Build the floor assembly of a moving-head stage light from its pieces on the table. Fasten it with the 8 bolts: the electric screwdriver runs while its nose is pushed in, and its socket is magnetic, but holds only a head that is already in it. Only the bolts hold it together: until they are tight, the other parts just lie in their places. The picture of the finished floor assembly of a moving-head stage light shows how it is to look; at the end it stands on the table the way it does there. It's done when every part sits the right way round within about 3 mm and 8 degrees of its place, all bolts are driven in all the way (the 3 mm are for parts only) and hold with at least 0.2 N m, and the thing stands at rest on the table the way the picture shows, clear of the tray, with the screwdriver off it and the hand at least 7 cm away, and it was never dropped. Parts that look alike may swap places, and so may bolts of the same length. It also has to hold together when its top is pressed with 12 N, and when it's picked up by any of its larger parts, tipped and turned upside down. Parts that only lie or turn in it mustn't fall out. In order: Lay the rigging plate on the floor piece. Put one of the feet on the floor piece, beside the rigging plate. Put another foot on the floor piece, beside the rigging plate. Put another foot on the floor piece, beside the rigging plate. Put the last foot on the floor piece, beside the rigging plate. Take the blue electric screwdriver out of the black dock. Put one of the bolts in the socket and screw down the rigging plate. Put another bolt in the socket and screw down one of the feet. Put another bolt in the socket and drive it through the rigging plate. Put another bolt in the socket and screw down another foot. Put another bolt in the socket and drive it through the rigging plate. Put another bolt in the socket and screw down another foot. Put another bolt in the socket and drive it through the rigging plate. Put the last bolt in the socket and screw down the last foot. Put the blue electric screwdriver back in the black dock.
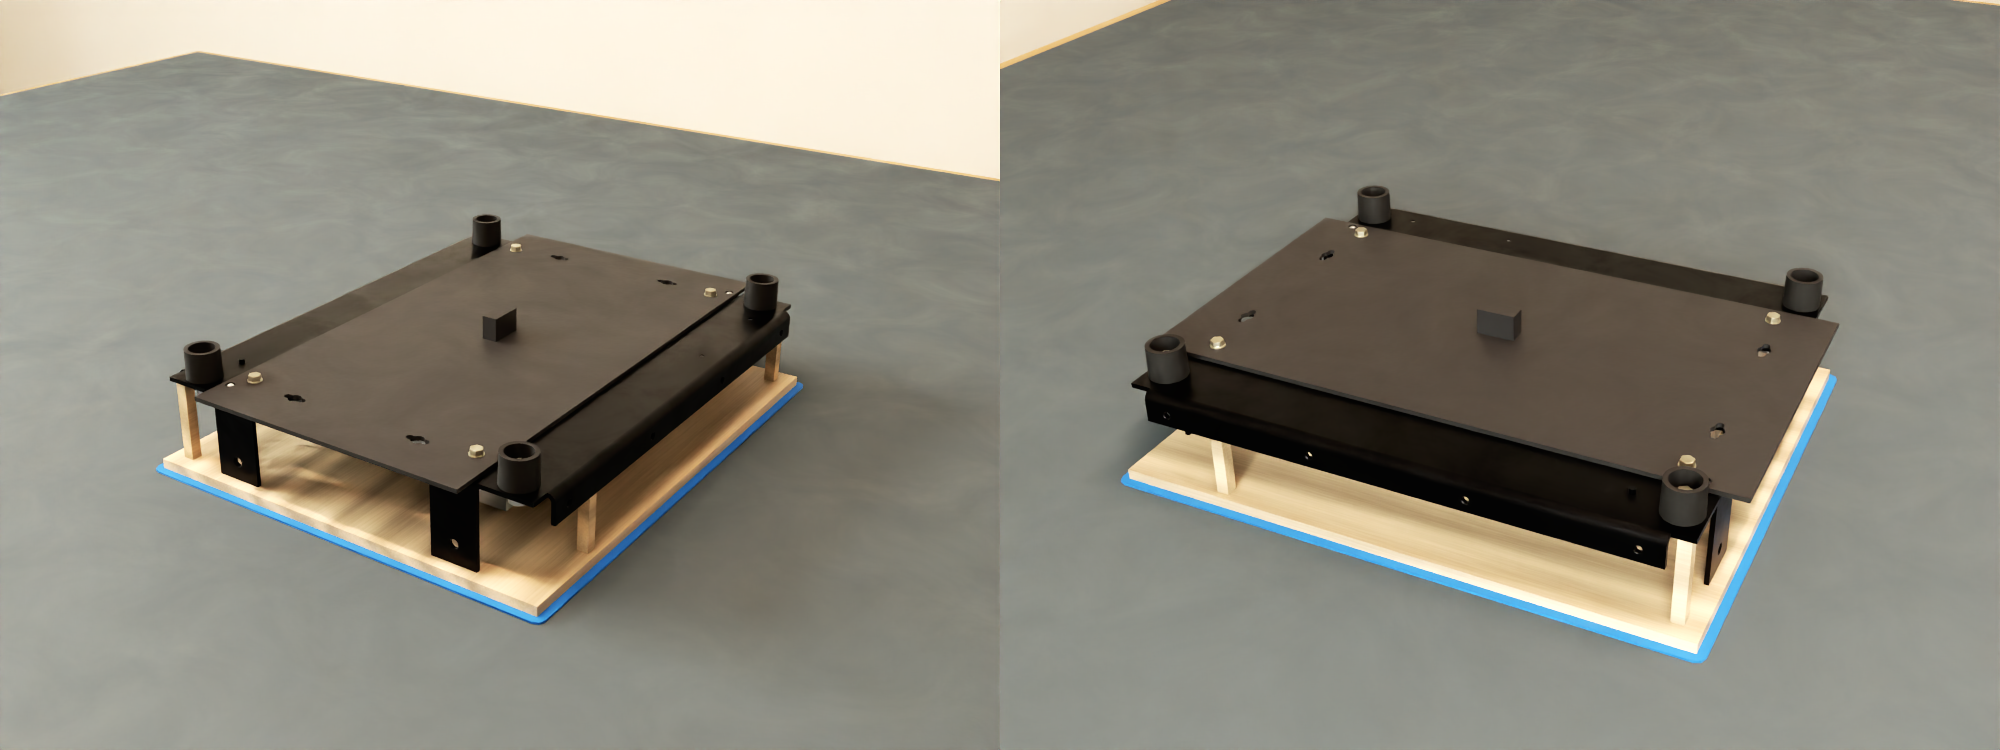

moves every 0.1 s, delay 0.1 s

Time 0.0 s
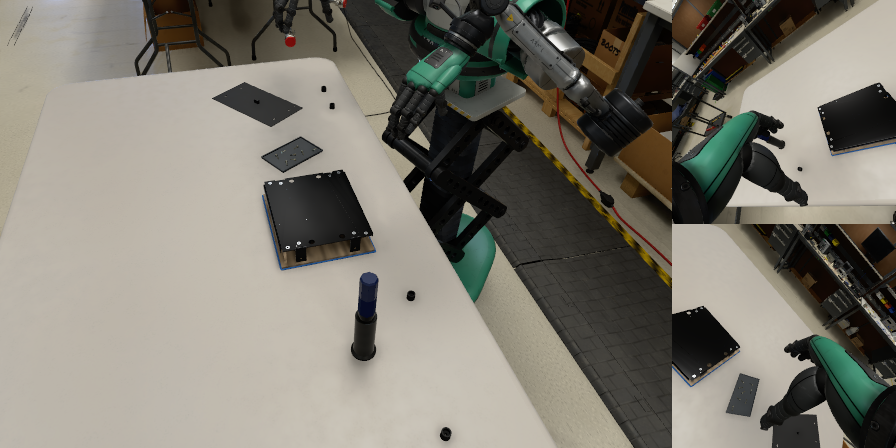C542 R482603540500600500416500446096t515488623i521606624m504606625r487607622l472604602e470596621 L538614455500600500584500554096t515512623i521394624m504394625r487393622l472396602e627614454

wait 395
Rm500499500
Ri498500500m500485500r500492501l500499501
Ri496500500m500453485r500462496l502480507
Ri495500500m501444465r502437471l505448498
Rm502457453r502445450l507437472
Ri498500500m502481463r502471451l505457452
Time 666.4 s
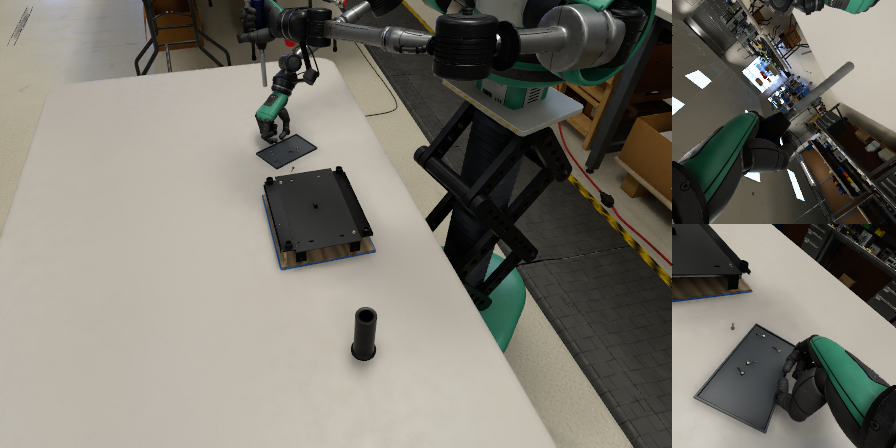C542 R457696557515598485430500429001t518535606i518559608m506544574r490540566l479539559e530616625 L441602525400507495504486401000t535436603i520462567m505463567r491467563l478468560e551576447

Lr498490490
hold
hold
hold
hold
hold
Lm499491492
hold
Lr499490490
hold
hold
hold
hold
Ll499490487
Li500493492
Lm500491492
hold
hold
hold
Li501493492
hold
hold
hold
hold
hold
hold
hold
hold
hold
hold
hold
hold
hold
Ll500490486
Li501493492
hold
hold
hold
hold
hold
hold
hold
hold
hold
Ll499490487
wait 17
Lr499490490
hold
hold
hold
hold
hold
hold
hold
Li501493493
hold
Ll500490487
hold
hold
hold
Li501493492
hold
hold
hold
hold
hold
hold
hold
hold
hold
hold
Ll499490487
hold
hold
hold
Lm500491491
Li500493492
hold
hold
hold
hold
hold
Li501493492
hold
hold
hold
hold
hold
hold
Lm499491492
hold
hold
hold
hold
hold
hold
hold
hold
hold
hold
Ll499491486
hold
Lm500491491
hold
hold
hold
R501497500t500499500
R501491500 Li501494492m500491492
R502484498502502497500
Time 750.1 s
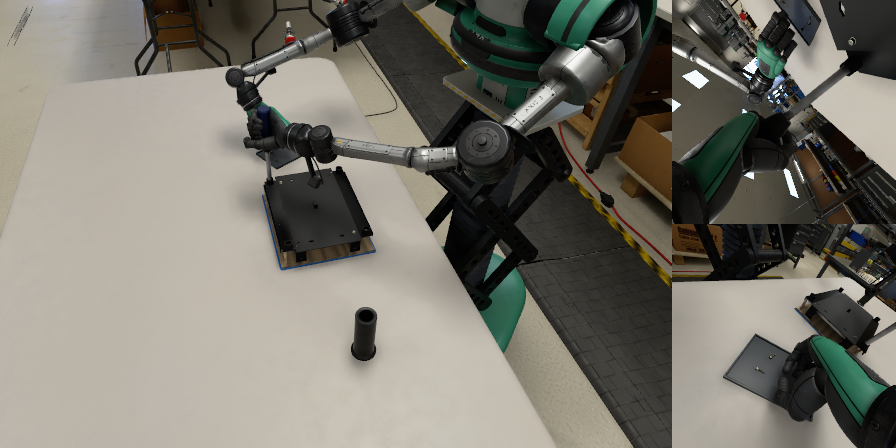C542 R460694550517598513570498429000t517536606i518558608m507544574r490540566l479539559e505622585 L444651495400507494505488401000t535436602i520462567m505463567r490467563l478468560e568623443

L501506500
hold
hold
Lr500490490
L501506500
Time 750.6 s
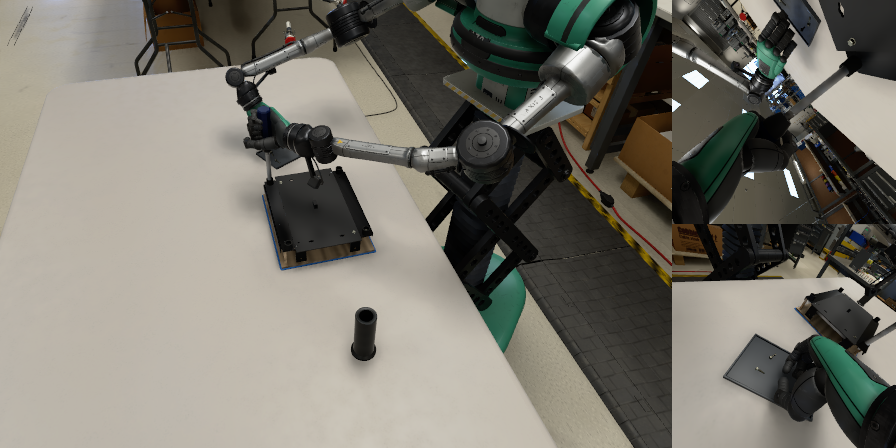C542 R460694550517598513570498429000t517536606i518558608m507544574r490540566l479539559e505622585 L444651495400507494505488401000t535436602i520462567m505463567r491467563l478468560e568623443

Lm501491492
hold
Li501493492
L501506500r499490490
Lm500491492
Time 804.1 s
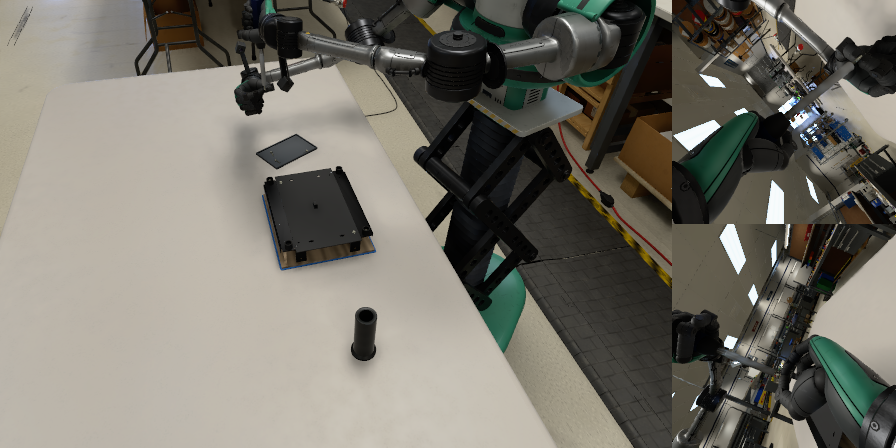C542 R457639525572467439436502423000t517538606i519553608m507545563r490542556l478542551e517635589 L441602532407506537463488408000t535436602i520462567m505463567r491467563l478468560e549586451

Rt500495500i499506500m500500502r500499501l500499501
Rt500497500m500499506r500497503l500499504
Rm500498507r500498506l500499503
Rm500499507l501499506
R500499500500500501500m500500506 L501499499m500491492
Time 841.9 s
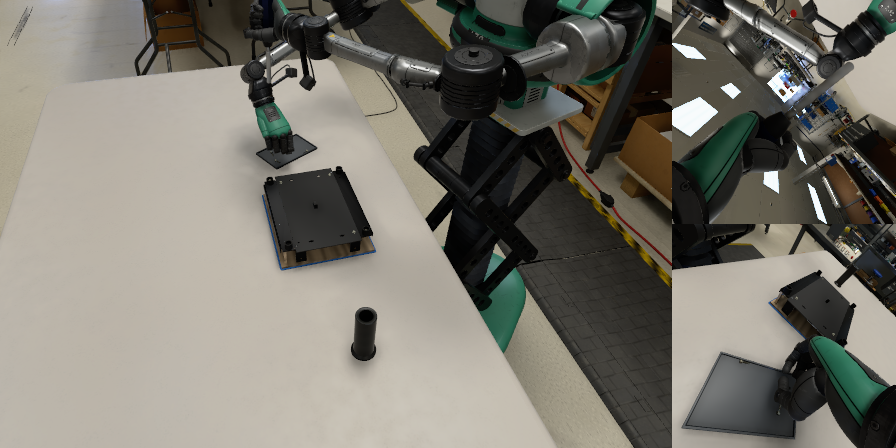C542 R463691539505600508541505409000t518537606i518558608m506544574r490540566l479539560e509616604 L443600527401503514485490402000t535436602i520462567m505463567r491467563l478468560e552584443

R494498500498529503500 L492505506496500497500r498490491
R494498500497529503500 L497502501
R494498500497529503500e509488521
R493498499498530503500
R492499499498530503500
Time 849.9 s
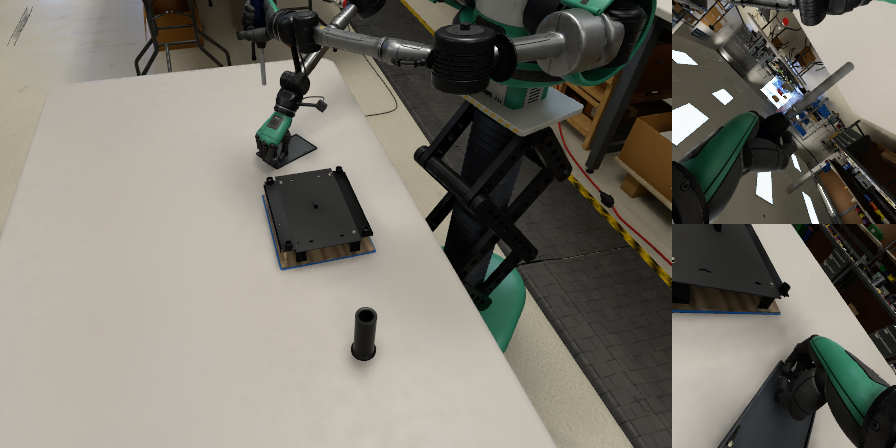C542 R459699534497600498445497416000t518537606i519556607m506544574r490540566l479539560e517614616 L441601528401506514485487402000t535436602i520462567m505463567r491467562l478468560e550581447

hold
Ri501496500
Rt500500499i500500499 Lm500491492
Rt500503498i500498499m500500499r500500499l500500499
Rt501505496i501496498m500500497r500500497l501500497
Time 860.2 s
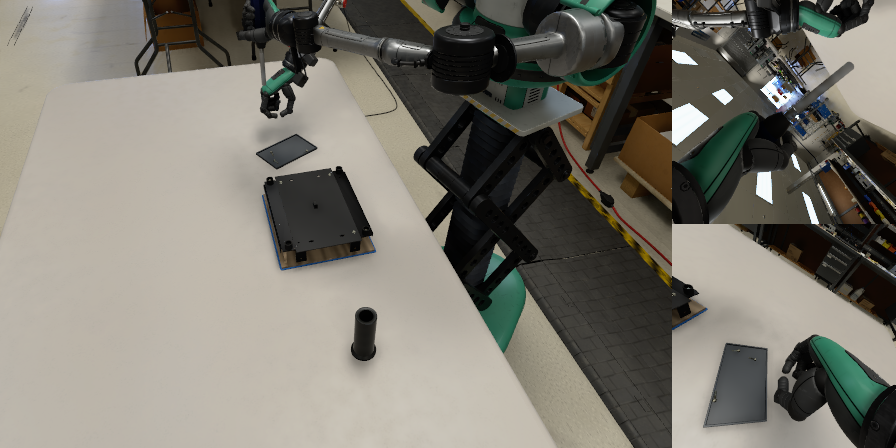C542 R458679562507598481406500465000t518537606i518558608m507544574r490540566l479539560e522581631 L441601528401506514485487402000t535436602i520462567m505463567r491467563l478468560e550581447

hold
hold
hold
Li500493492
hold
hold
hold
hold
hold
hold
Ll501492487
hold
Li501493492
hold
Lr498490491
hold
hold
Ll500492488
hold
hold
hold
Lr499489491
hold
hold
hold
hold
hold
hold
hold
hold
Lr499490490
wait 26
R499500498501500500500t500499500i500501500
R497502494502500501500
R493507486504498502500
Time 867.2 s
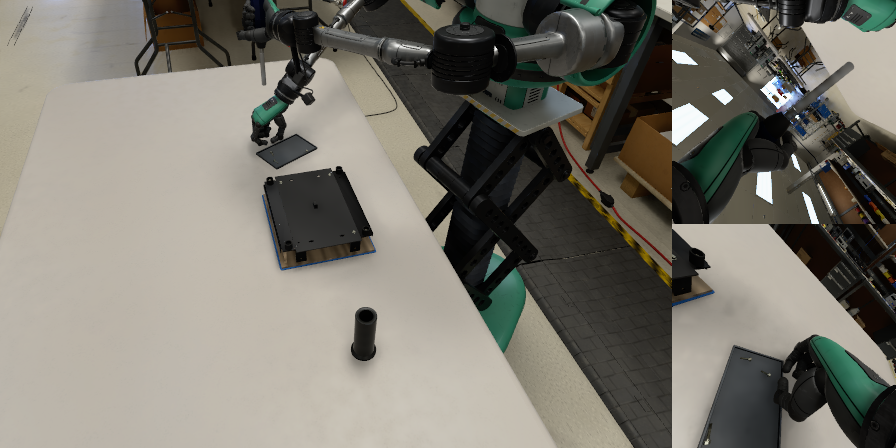C542 R451693549497600499410497456000t518536606i518559608m507544574r490540566l479539560e522611622 L441601528401506514485487402000t535436602i520462567m505463567r491467563l478468560e550581447

hold
hold
hold
hold
hold
hold
hold
hold
hold
hold
hold
Li501493492
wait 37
R501501498 Li500493492
R503504494500499500500
R505508489500498500500
R507513486500497500500
R506515488500497500500
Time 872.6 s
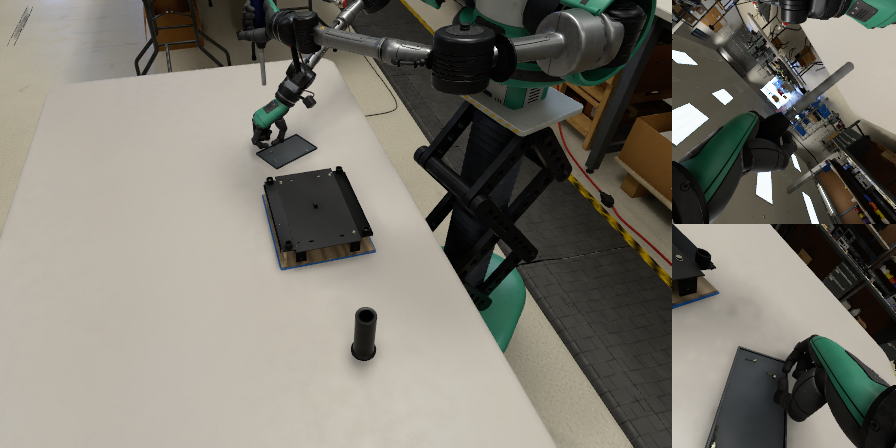C542 R453695546497600499411497454000t518536606i518559608m507544574r490540566l479539560e522614620 L441601528401506514485487402000t535436602i520462567m505463567r491467563l478468560e550581447

R504513494
R502507498 Lr499490491
R502504500
Ri500500501
R501504500 Li501493492
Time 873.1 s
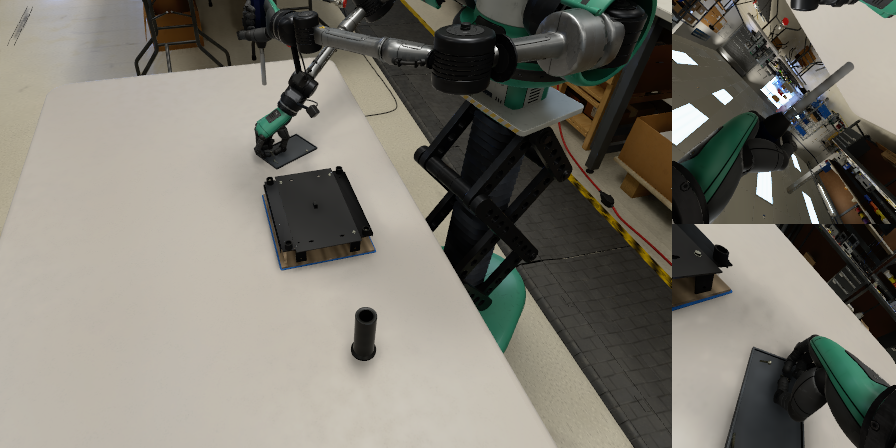C542 R454699543496600499412496453000t518536606i518558607m507544574r490540566l479539560e523617619 L441601528401506514485487402000t535436602i520462567m505463567r491467563l478468560e550581447

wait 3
Rt500504500i500496501
hold
hold
Rt500503500i501496500
R502501501t500503500
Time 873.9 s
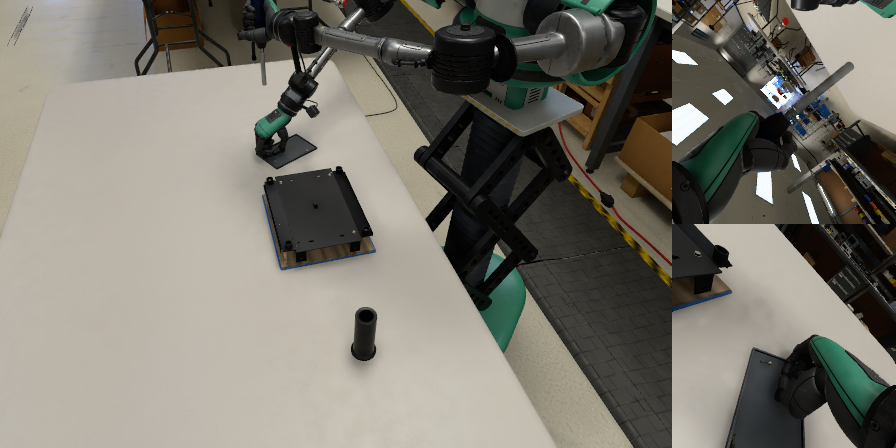C542 R454699543497600499412496453000t518540606i519553607m507544574r490540566l479539560e522617619 L441601528401506514485487402000t535436602i520462567m505463567r491467563l478468560e550581447

R502503501t500501500i500500501
Rt500500499i500498499
R501503500t500503497i500496497m500500497r500500497l500501498 L500499500
R501501501t501504497l501500497
R501499501i501495498m500500497r500500497
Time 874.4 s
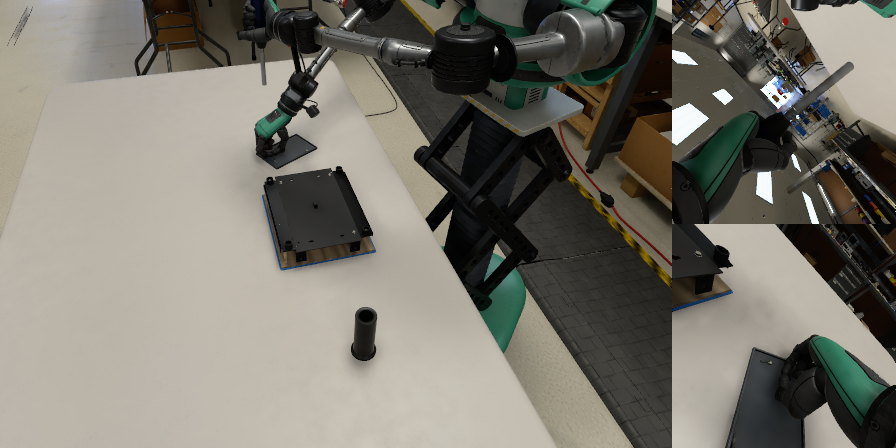C542 R454699543497600499412497453000t518540605i519553607m507544572r490540564l479539558e522617619 L441601528401506514485487402000t535436602i520462567m505463567r491467563l478468560e550581447

R500496501m500500497r500500497l501501497
R500492501m500500497r500500497l501500497
R500491500m500500497
R501494500m500500497r500501497l500500498
Rm500500497l500500498
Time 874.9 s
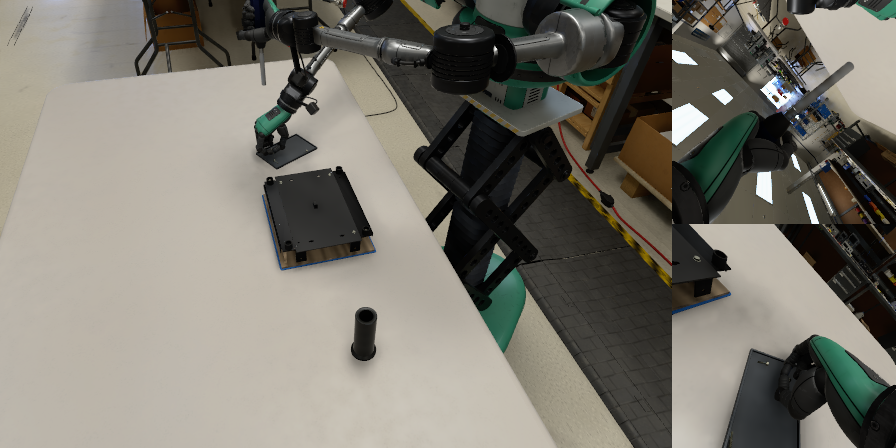C542 R454697543497600499412497453000t518539606i519552608m507544568r490540560l480539554e522615620 L441601528401506514485487402000t535436602i520462567m505463567r491467563l478468560e550581447

Rm500500497r500501497
R500500500m500500497l500501498
Rr500501498
Rm500501498
Rr500501499l500501499
Rr500501499
Ri501496497
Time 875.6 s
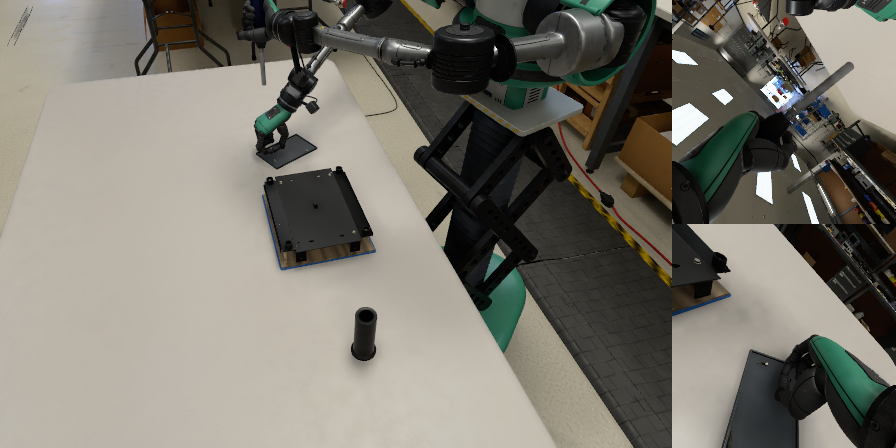C542 R454696544497600499412497453000t518539606i519552608m507545563r490542556l478541551e522615620 L441601528401506514485487402000t535436602i520462567m505463567r491467563l478468560e550581447

Rl500501500
hold
hold
hold
hold
Lr498490490
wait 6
R501499499500499500500
R501497497500497500500 Lr499490491
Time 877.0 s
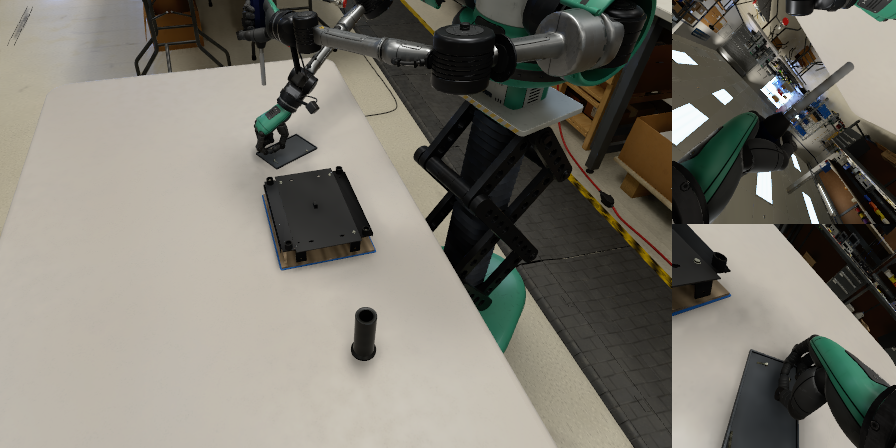C542 R454696543497600499412497452000t518539606i520552607m507545563r490543556l478542551e522615620 L441601528401506514485487402000t535436602i520462567m505463567r490467563l478468560e550581447

R501497494500495500500
R501498492500492500500t500504498 Li501493493
R501499489500488500500
R501499488500484500500 Ll500492487
R502499487500481500500
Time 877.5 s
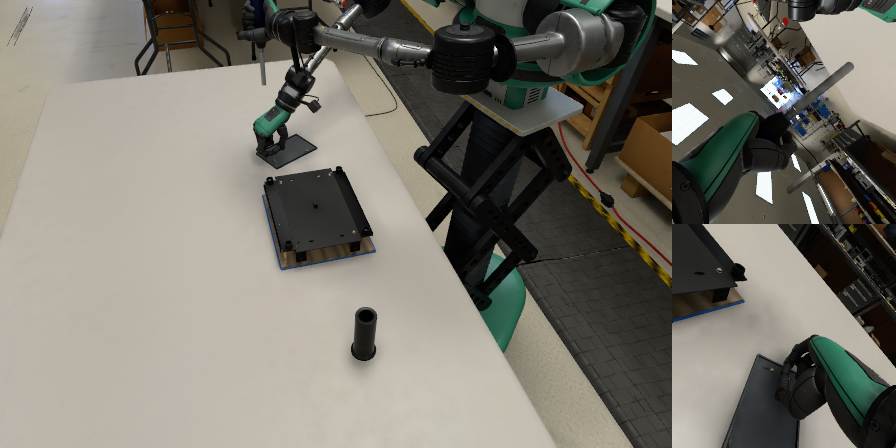C542 R455696538498600499424498435000t518539606i520552607m507545563r490543556l478542551e520614618 L441601528401506514485487402000t535436602i520462567m505463567r490467563l478468560e550581447

R502500487500479500500 Li501493492
R501500487500478500500
R500500487500477500500
R500499488500477500500
R500499489500476500500
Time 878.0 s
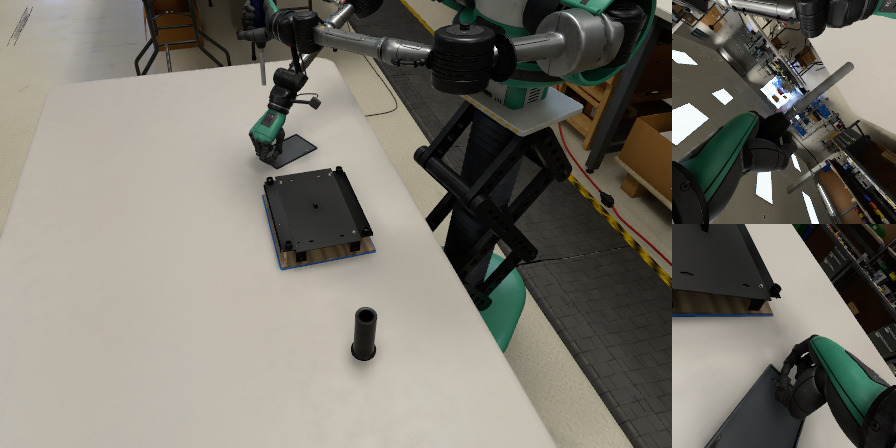C542 R455696532499600499456498410000t518539606i520552607m507545563r490543556l478542551e514613614 L441601528401506514485487402000t535436602i520462567m505463567r490467563l478468560e550581447

R499499494500476500500
R498500500499476500500
R498500506499476500500 Lr499490490
R498500510499476500500t501504498
R498499511500477500500
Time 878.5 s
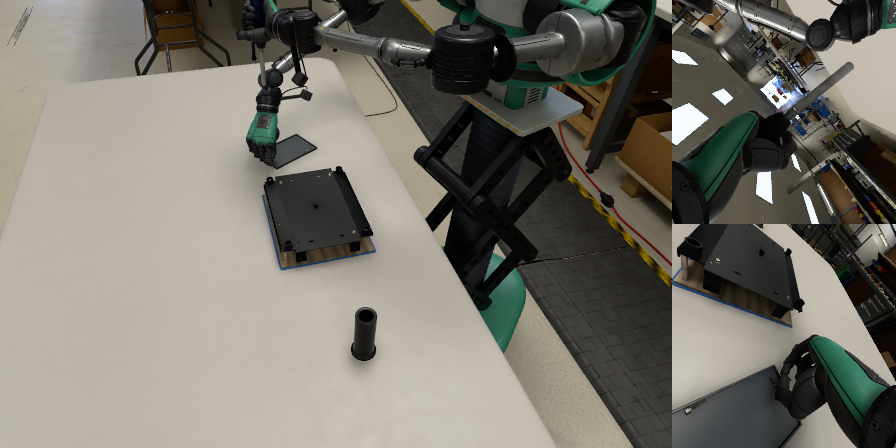C542 R454696533500600498493498400000t518539606i520552607m507545563r490543556l478542551e512617608 L441601528401506514485487402000t535436602i520462567m505463567r491467563l478468560e550581447

R498500512500477500500
R499500513500477500500 Ll501492488
R499500513500477500500
R498500513501480500500
R498501513501483500500
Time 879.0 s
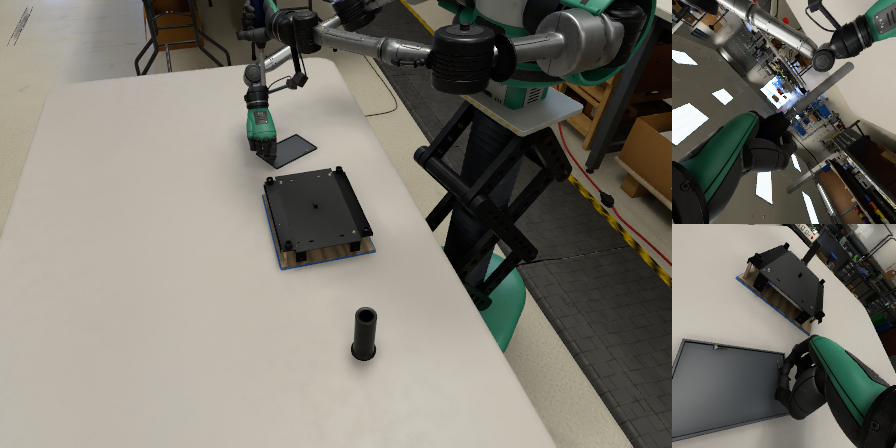C542 R453696539501600497532497405000t518539606i520552607m507545563r490543556l478542551e509619600 L441601528401506514485487402000t535436602i520462567m505463567r491467563l478468560e550581447

R498502511501486500500
R499504509500489500500
R500505505500493500500
R500506502t500503499
R500504500t500501499i500499499
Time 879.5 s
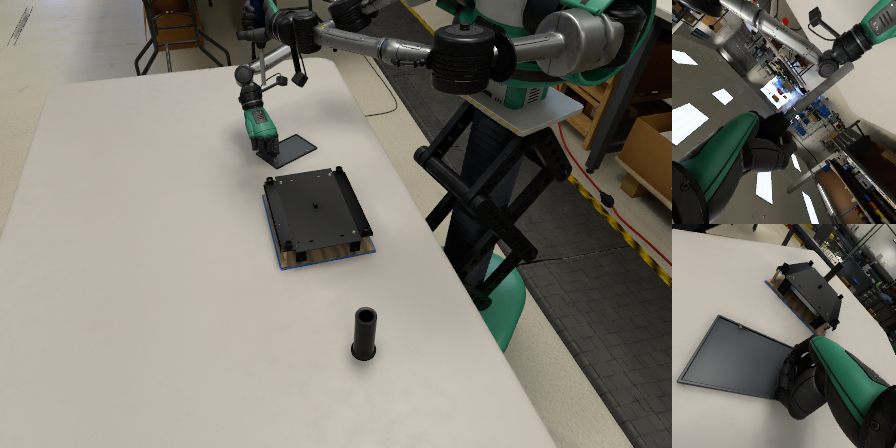C542 R452699543501600497548497412000t518539606i520552607m507545563r490543556l478542551e507619595 L441601528401506514485487402000t535436602i520462567m505463567r491467563l478468560e550581447

Rt500499500i500501500
Ll500492488
Rt500498500i500502500 Lr499489491
Rt500497500i500503500
Rt500495500i499507500m500500501r500500501l500500501
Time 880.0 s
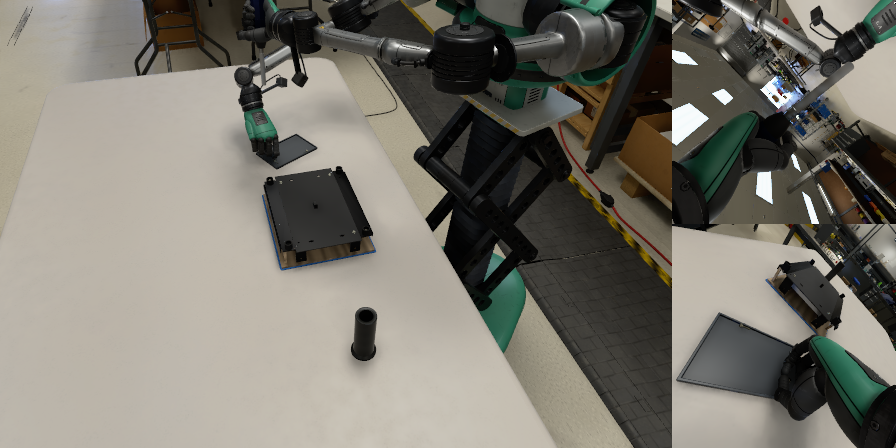C542 R452699543501600498548497412000t518538606i520554607m507545563r490543556l478542551e506620595 L441601528401506514485487402000t535436602i520462567m505463567r491467563l478468560e550581447

Rt500497501i499508501m500499505r500500503l500498504 Li500493492
Rt500498501i499505501m500499506r500499503l500499503
Rt499499501m500500506r500498507l501498505
Rt499498500i499500500m499500506l500500503
R500499500m499500505r500500504l500500503
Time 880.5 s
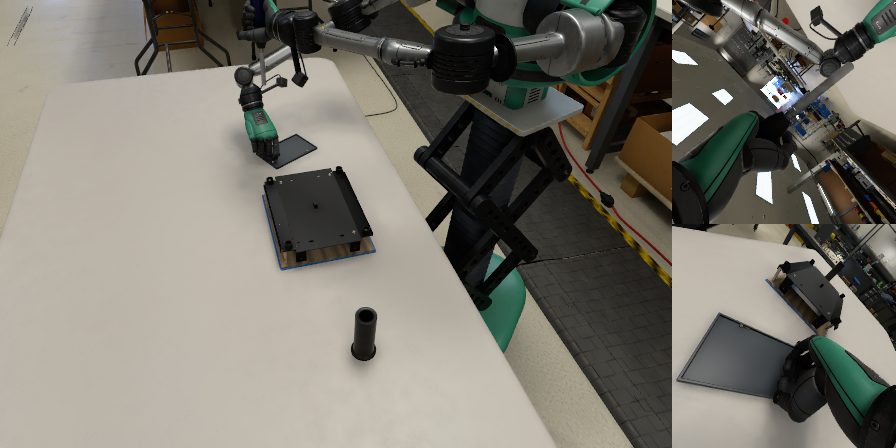C542 R452699543501600498548498412003t517534606i519560608m507544570r490541563l478540556e507619595 L441601528401506514485487402000t535436602i520461567m505463567r491467563l478468560e550581447

R500498500m500499504r500500502l500500502 Lr499490490
R500495500t500499501m500500502r500500502l501499503
R500493501
R500494501t500501500
hold
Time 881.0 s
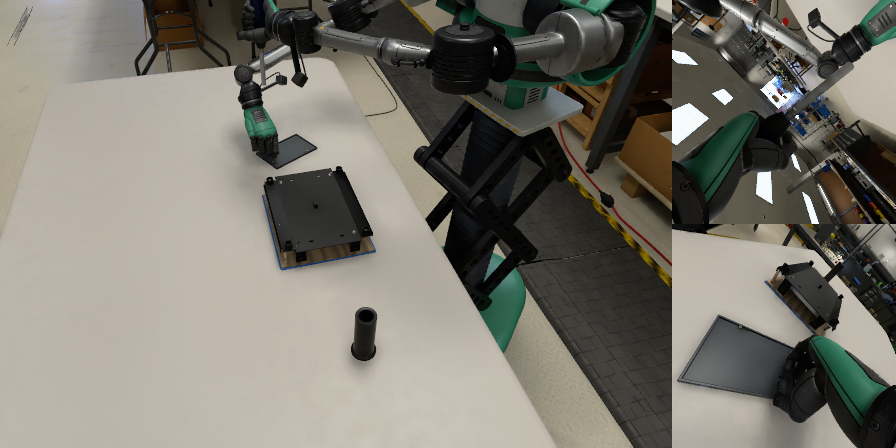C542 R452697543501600498547498412004t517533607i518561608m506543574r490541566l479539560e507619596 L441601528401506514485487402000t535436602i520462567m505463567r491467563l478468560e550581447

Lm500491491
hold
hold
Li501494491
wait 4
Li501493492
hold
hold
hold
Ll499492488
hold
hold
hold
Lm499491492
hold
Lr498490491l500492487
hold
R500497499501500500500t500501500i500499500
R501494498502502501500t501502499i501498499l500500499
R503491500504506502500t501504498i501495498m500500497r500500497l500500497 Lm500491492l501492487
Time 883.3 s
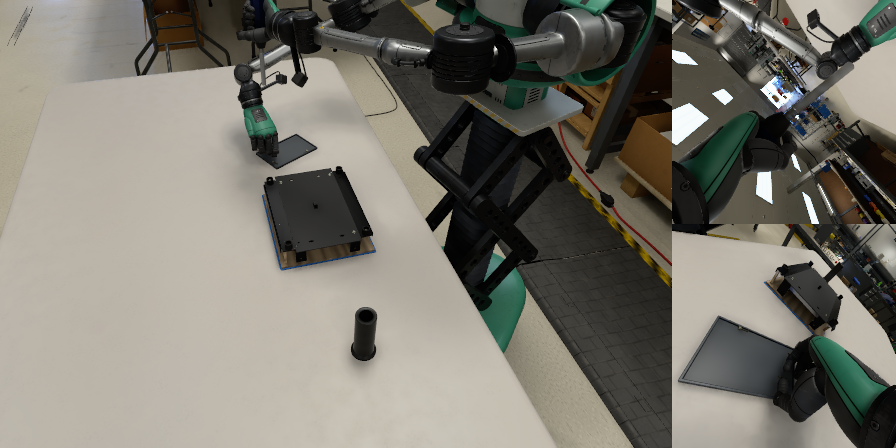C542 R452696543501600499547498412003t517534606i518560608m506543574r490541566l479539560e507618597 L441601528401506514485487402000t535436602i520462567m505463567r490467563l478468560e550581447

R505489504508511505500t501505498i501495498
R506488508511516507500m500500497e508481534
R507488510512520510500i500498499m500500497r500500497l501501498
R507489512510524511500t500502500i500498500m500500497l501501498 Li500493492
R507488512507526512500i500498500m500500497r500500497l501501498
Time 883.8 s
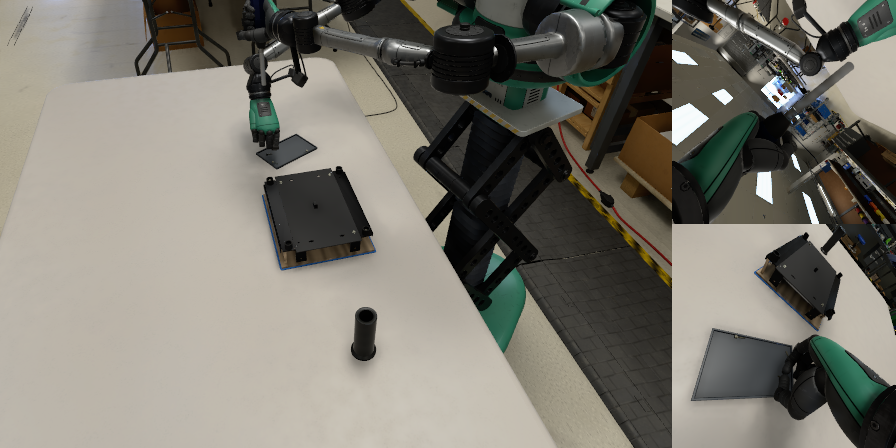C542 R454690548489598519517520404000t518540604i519555605m506544569r490541561l479540555e511609613 L441601528401506514485487402000t535436602i520462567m505463567r490467563l478468560e550581447

R506489511503528510500t499497502i499502502m500500505r500500505l500499504 Lr499490490
R505489509498528509500
R504491509494529506500m500500506
R503491509491529504500
R502492510489528501500 Lm500491492
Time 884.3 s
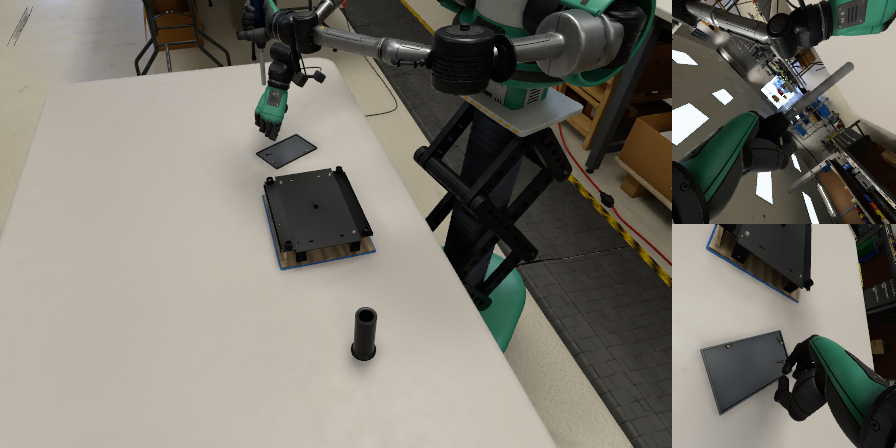C542 R456685553486597522465516408000t518537606i518557608m506543574r490541566l479539559e517598624 L441601528401506514485487402000t535436602i520462567m505463567r490467562l478468560e550581447

R502492510488527499500
R501493509487527498500
R501493509486527496500 Ll500492488
R501494509486527494500
R501494510486526493500 Li501493492
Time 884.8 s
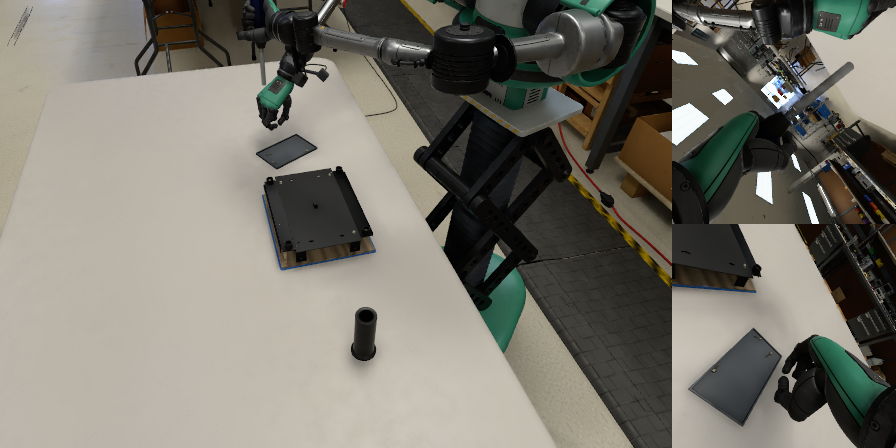C542 R457682557496600505429501429000t517537606i518557608m506543574r490541566l479539559e521589629 L441601528401506514485487402000t535436602i520462567m505463567r490467562l478468560e550581447

R501495509487525493500 Lr499489491
R501495508488522493500
R501495507490518493500
R501496505493513495500
R501498503496508497500
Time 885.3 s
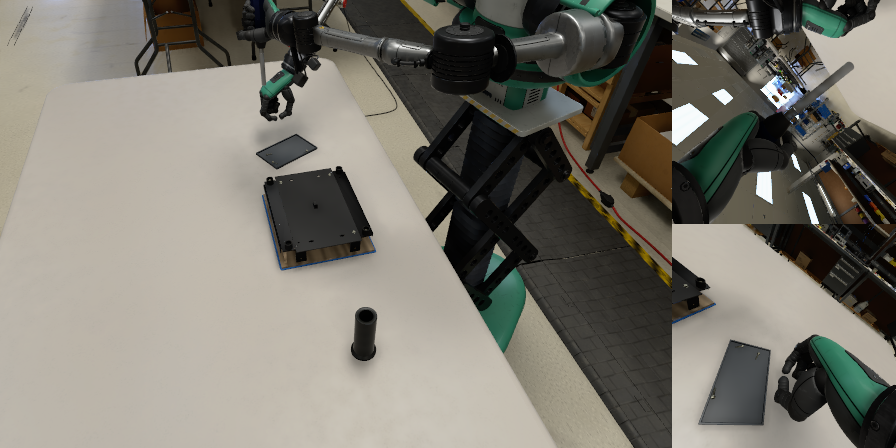C542 R458680560506598484408499461000t517537606i518557608m506543574r490541566l479539559e523584631 L441601528401506514485487402000t535436602i520462567m505463567r491467563l478468560e550581447

hold
hold
hold
hold
hold
hold
Li501493493
Lr499490490
hold
hold
hold
Li501493492
hold
hold
hold
hold
hold
hold
hold
hold
hold
hold
hold
hold
Li500493492
hold
hold
hold
hold
hold
hold
hold
hold
hold
hold
hold
Li501494492
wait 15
Lm500491491
Lr498490491
hold
Ll501492488
hold
hold
hold
hold
Lr499490491
Ll500492488
hold
hold
Lm500491492
hold
Li501493492
hold
hold
hold
hold
hold
Lr499490490
hold
hold
hold
hold
hold
Li500493492
hold
hold
hold
hold
hold
hold
hold
hold
Li501493492m499491492
Ll500492488
hold
Rt500499500i500501500
R501499499501501501500
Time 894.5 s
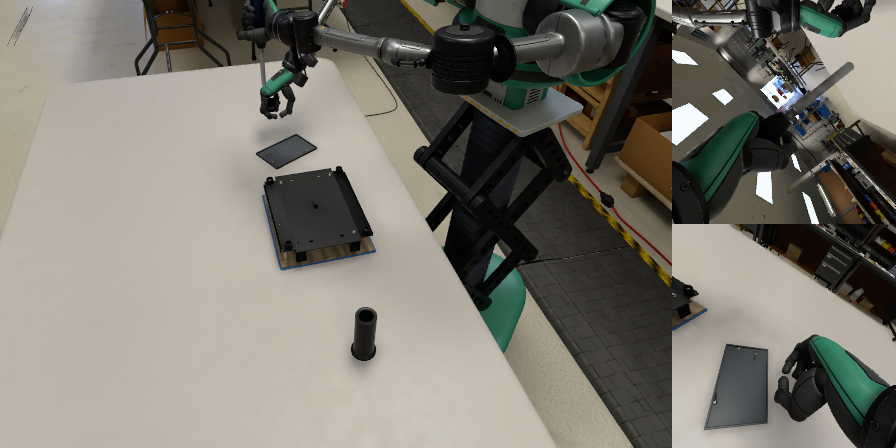C542 R458679561507598481406500466000t517537606i518557608m506543574r490541566l479539559e523583631 L441601528401506514485487402000t535436602i520462567m505463567r491467563l478468560e550581447

R503499497504503502500
R504501495508507505500
R505504493512510509500 Lm500491492
R506506492515513513500 Lr499489491
R507507490517515516500
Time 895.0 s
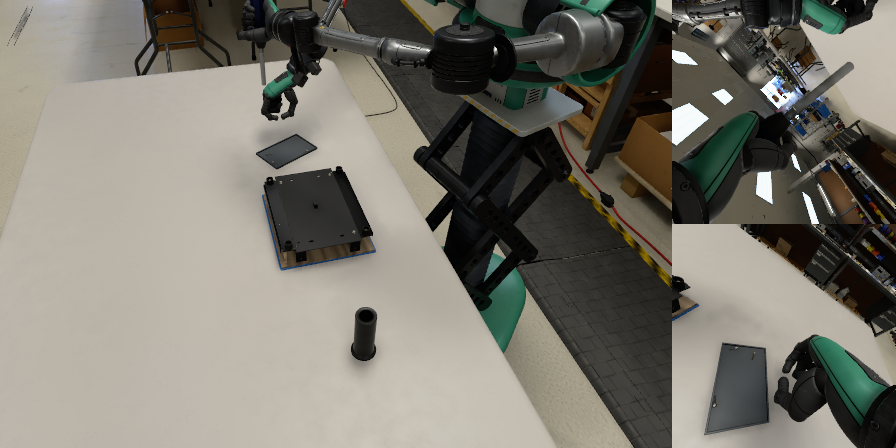C542 R459681559493600497403493478000t517536606i519558608m506543574r490541566l479539559e522589630 L441601528401506514485487402000t535436602i520462567m505463567r491467563l478468560e550581447

R506507490517517518500
R506507490516518520500
R506507491514518521500e496555471
R506508491513519521500
R505508491509520521500
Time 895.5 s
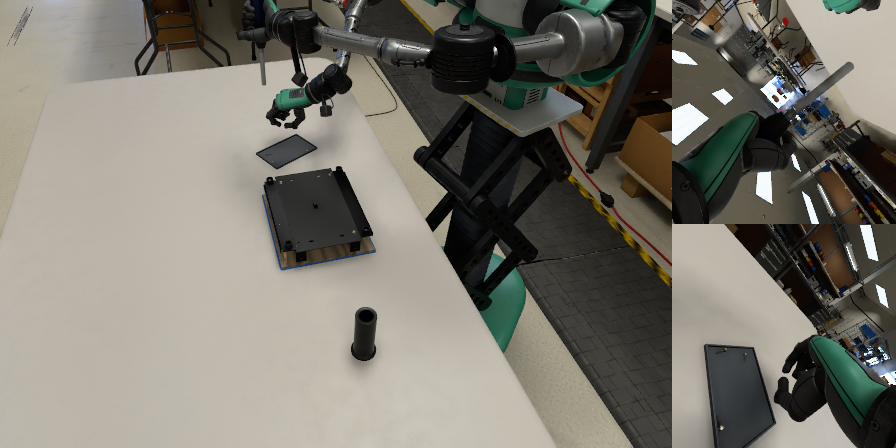C542 R461683556466591525406465501000t517536606i519558608m506543574r490541566l479539559e520615618 L441601528401506514485487402000t535436602i520462567m505463567r491467563l478468560e550581447

R506510490504521521500
R505509491496522518500
R504509491489522514500 Lr499490490
R503508492483521508500
R502507493479519502500
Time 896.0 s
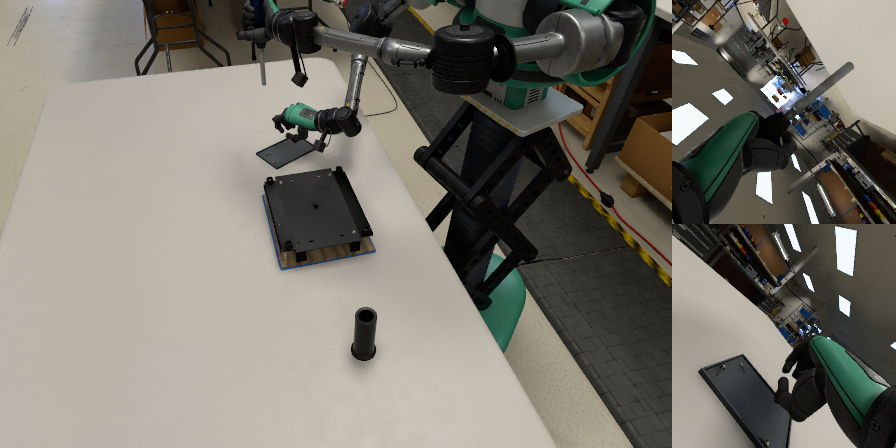C542 R463688551453581535430442542000t517536606i519558608m506543574r490541566l479539559e523634601 L441601528401506514485487402000t535436602i520462567m505463567r491467563l478468560e550581447

R500505494476518498500
R498504494475517495500e503504496
R495502496476516492500 Lm500491491
R491499499477515490500
R491501500479513489500
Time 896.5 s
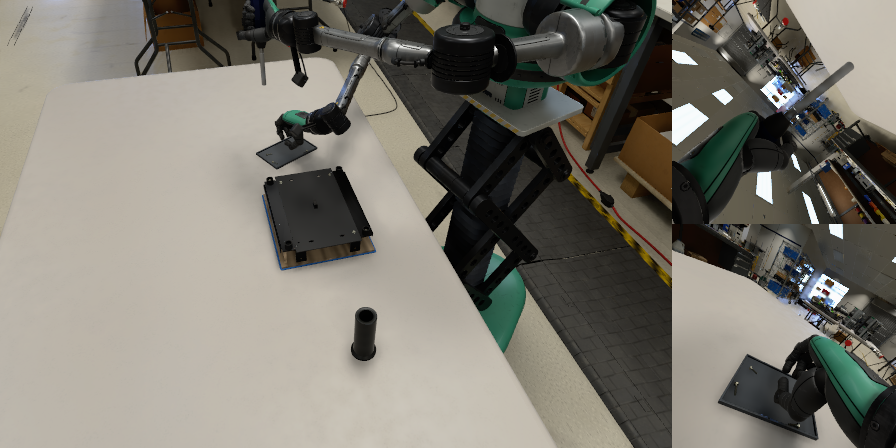C542 R461690548470595508445475579000t517536606i519558608m506543574r490541566l479539559e525636600 L441601528401506514485487402000t535436602i520462567m505463567r491467563l478468560e550581447

R493504501482511490500
R497508501488507493500
R499509501494504497500
R500506500498502499500
hold
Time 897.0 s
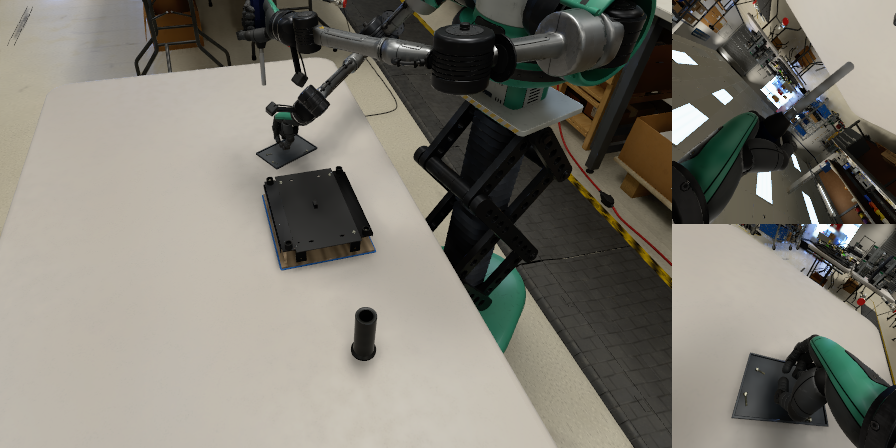C542 R460694547480598493453497588000t517536606i519558608m506543574r490541566l479539559e527637599 L441601528401506514485487402000t535436602i520462567m505463567r491467563l478468560e550581447

R500500500
Lm500491492
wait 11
Lr498490491
hold
hold
hold
hold
hold
hold
Lr499490490
hold
hold
hold
hold
hold
hold
hold
hold
hold
hold
Li501493492
hold
hold
hold
hold
hold
hold
hold
hold
Lr499489491
hold
hold
hold
hold
hold
Lr499490490
hold
hold
R500500499 Lm499491492
R495502497
R490504495
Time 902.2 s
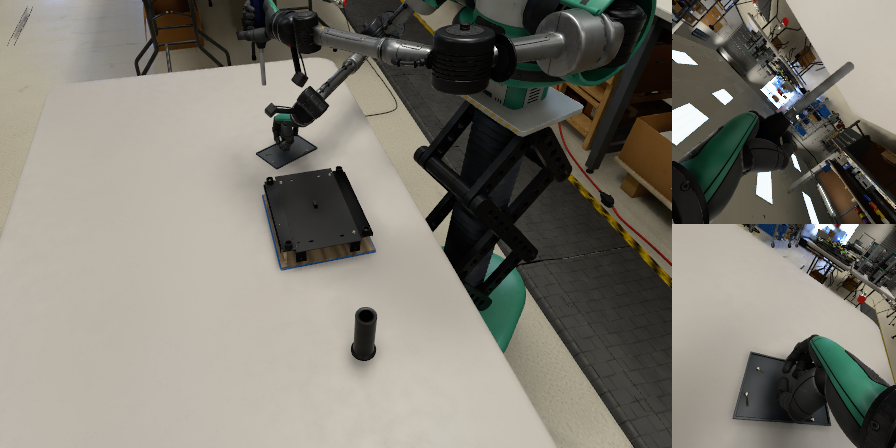C542 R459695547480598493453497588000t517536606i519558608m506543574r490541566l479539559e527637599 L441601528401506514485487402000t535436602i520462567m505463567r491467563l478468560e550581447

R486508492
R486511492
R490511494
R496509498
hold
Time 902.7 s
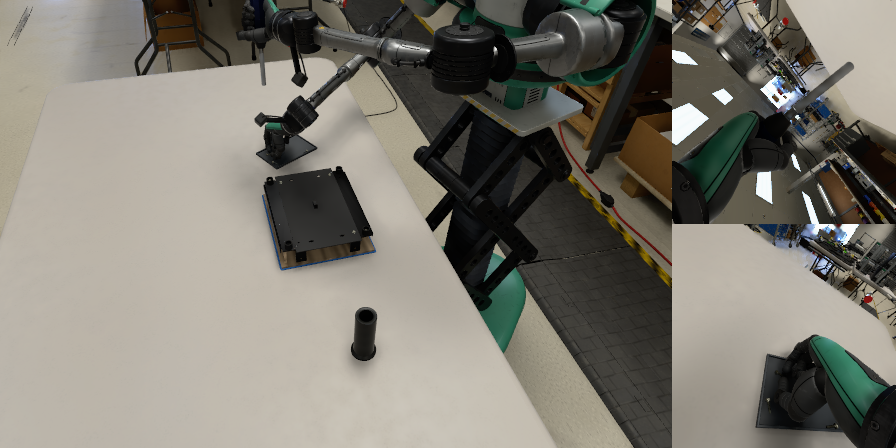C542 R453699544480598493453497588000t517537605i519558607m506543574r490541566l479539559e525639592 L441601528401506514485487402000t535436602i520462567m505463567r491467563l478468560e550581447

R501503501
R501503501t500498502 Lm500491491
hold
Ri499501501
Rt500498503
Rt500499502i500499501
Rt500503502i500496501 Lm500491492
Rt500503501i501495500
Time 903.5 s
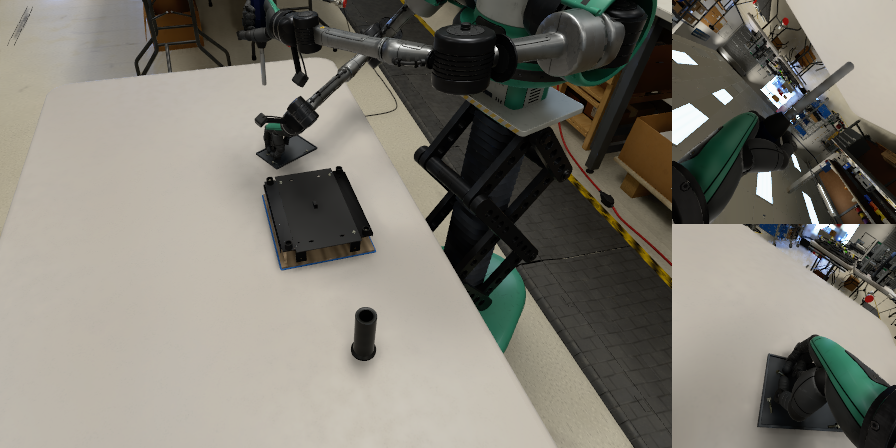C542 R453699544480598493453497588000t517537605i518558608m506543574r490541566l479539559e525639593 L441601528401506514485487402000t535436602i520462567m505463567r491467563l478468560e550581447

Ri501495500
Rt500503501i501496500
Rt500499501i500499500
Rt500500499i500498499m500500499r500500499
Rt500502498i500496497m500500497r500500497l500500498
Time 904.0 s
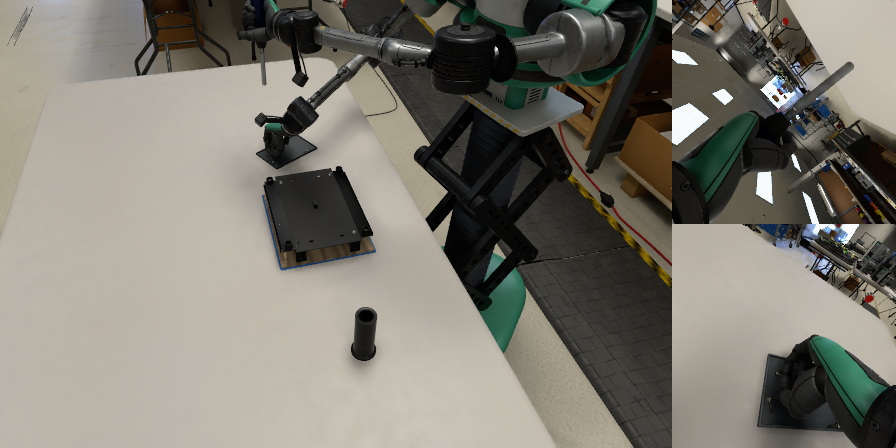C542 R453699544480598493453497588000t518540606i519553608m506543574r490541566l479539559e525639592 L441601528401506514485487402000t535436602i520462567m505463567r491467563l478468560e550581447

R501502501t501504498
R501500501i501496498m500500497r500500497l501500497e497497502
R500497501m500500497r499500497
R500494501t500504498m500500497l501500497
R500491500m500500497r500500497 Li500493492
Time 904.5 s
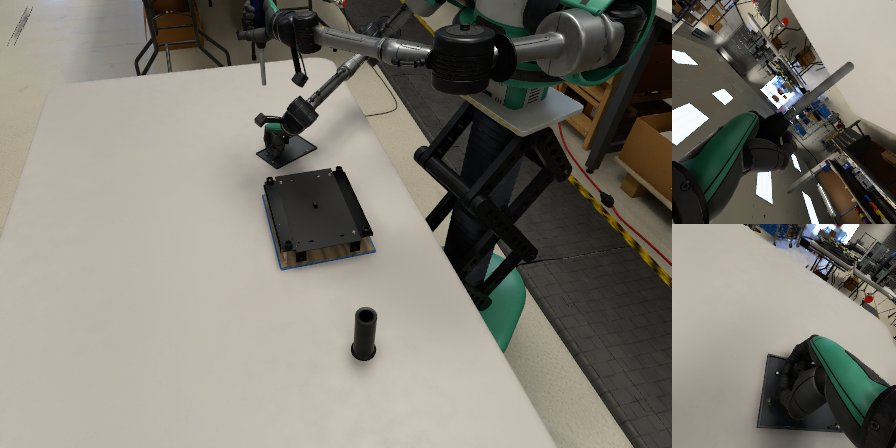C542 R453698544480598493453497588000t518540605i520552608m506544569r490540562l479539556e524638593 L441601528401506514485487402000t535436602i520462567m505463567r491467563l478468560e550581447

R501493500m500500497l500500498
Rm500500497r500501497l500500498
R501499501m500500497l500500498
Rm500500497r500501497l500501498
hold
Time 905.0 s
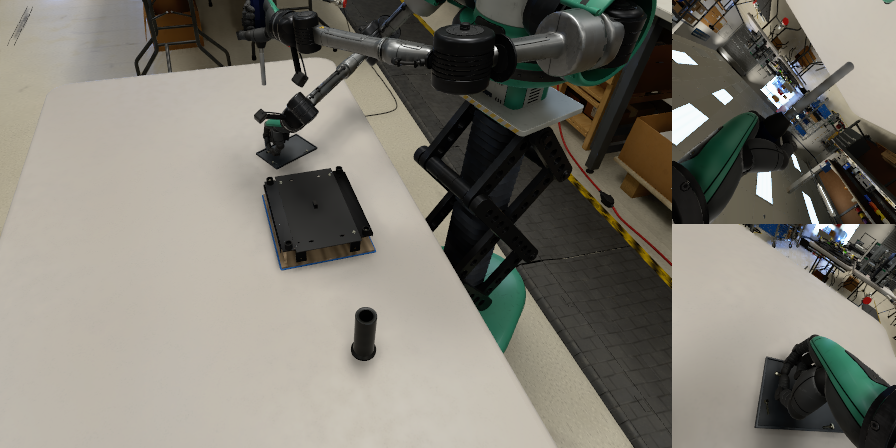C542 R453696544480598493453497588000t518540605i520552608m507544565r490541558l479539553e524637594 L441601528401506514485487402000t535436602i520462567m505463567r491467563l478468560e550581447

Rm500501498r500501498l500501499 Ll500492487
Rl500501499 Li501493492
Rr499501499
Rr499501499l500501499
hold
hold
hold
hold
hold
hold
Lr498490491
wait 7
R500498500 Lr499490491
R500496499
R502494497499499500500 L500500501
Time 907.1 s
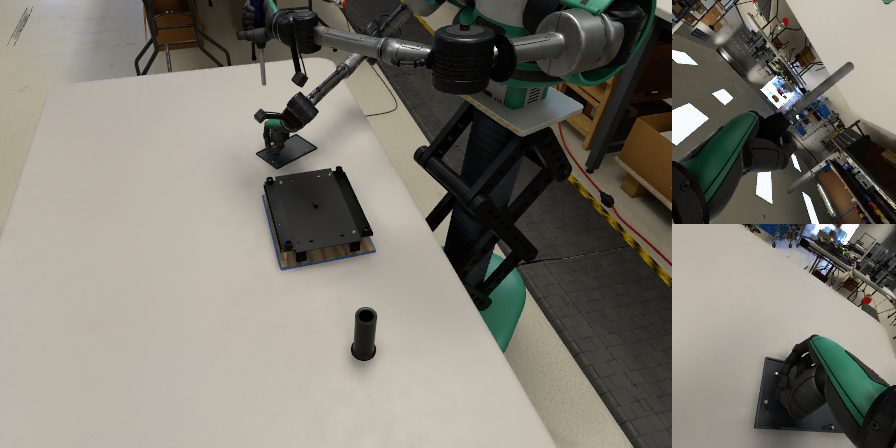C542 R453696544480598493453497588000t518540605i520552608m507545563r490543556l478542551e524637594 L441601528401506514485487402000t535436602i520462567m505463567r490467563l478468560e550581447

R505493495498498499500
R507494492497496499500
R509495489496495499500 Ll501492488
R511495487495494498500
R511495486493493498500 Lr499490490
